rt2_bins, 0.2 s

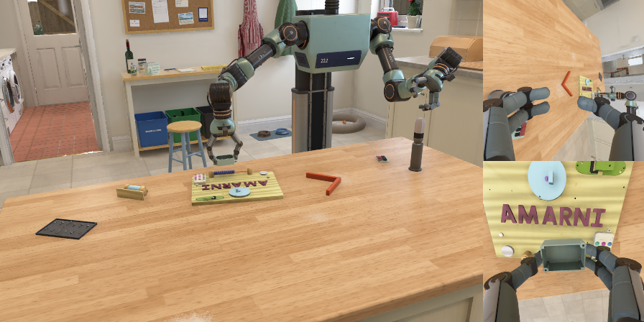R 435 -650 106, 0 1 -100, -14 -99 -1, 59, tips 0 -38 145, 12 38 146, -12 37 146. L 609 39 266, 28 -77 -57, -18 -63 76, 37, tips 0 28 130, 12 -26 131, -12 -26 131. Base. Camera 1844 -1060 617, -89 30 -34, 33 94 -4

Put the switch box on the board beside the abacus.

0 122 114 131 125 127 117 166 128 128 128 128 128 128 128 128 128 128 128 128 128 128 128 181 128 128 128 128 128 128 128 128 128 128 128 128
